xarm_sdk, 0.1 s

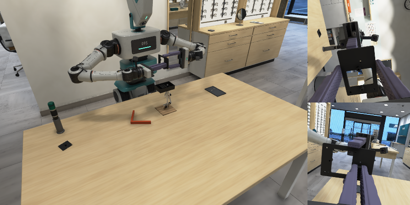R 390 -9 330, -1 100 1, 100 1 0, 7. L 374 9 342, -15 -99 -1, 0 -1 100, 69. Base. Camera 1342 -708 784, -71 46 -53, 56 83 -3
right.set_servo_cartesian([390.1, -8.9, 330.0, -13.2, -89.5, -76.4])
right.set_gripper_position(48)
left.set_servo_cartesian([374.4, 9.4, 341.7, 90.4, 0.2, -8.8])
left.set_gripper_position(459)
base.move(0.0, 0.0, 0.0)

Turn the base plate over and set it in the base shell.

right.set_servo_cartesian([389.3, -8.8, 330.1, -9.1, -89.5, -80.3])
right.set_gripper_position(1)
left.set_servo_cartesian([374.4, 9.4, 341.8, 90.3, -0.3, -8.8])
left.set_gripper_position(565)
base.move(0.1, 0.0, 0.0)
